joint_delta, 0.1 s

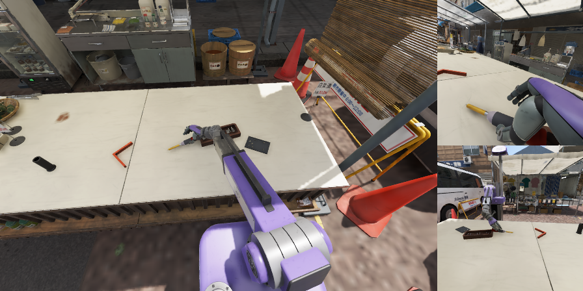R joints -12 69 140 68 -39 -53, 700 297 831, -2 57 -82, 86 43 27, 53, tips 15 13 122, 21 82 123, 4 82 123, -12 83 120, -28 84 106. Torso joints 683. Base. Head -5 54. Camera 29 165 1653, 58 -5 -81, -9 -100 0

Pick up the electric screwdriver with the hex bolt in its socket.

R500494502502503494500t500500500i500500500m500500500r500501500l500501500 B500500500
